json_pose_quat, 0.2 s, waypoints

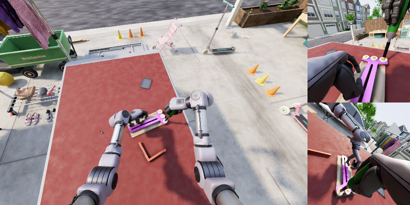R 586 -107 938, 8 18 -98, 13 97 19, 24, tips 15 25 125, 22 64 126, 5 64 125, -12 43 55, -28 40 51. L 600 61 801, -10 -50 -86, -90 41 -13, 5, tips 15 -32 108, 22 -61 110, 5 -44 74, -11 -40 66, -27 -38 60. Base. Head 0 58. Camera 229 0 1627, 53 0 -85, 0 -100 0
{"right": {"position": [0.586, -0.107, 0.938], "rotation": [0.035, 0.069, 0.992, 0.096], "gripper": 0.024, "thumb": [0.015, 0.025, 0.125], "index": [0.022, 0.064, 0.126], "middle": [0.005, 0.064, 0.125], "ring": [-0.012, 0.043, 0.055], "little": [-0.028, 0.040, 0.051]}, "left": {"position": [0.600, 0.061, 0.801], "rotation": [0.180, 0.510, -0.819, 0.194], "gripper": 0.005, "thumb": [0.015, -0.032, 0.108], "index": [0.022, -0.061, 0.110], "middle": [0.005, -0.044, 0.074], "ring": [-0.011, -0.040, 0.066], "little": [-0.027, -0.038, 0.060]}, "base": [0.000, 0.000, 0.000], "head": [-0.001, 1.012]}

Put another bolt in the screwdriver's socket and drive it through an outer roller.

{"right": {"position": [0.586, -0.106, 0.937], "gripper": 0.008, "thumb": [0.017, 0.052, 0.117], "index": [0.022, 0.051, 0.121], "middle": [0.004, 0.051, 0.120], "ring": [-0.012, 0.042, 0.056], "little": [-0.027, 0.039, 0.052]}, "left": {"position": [0.601, 0.061, 0.801]}, "head": [0.001, 1.012]}
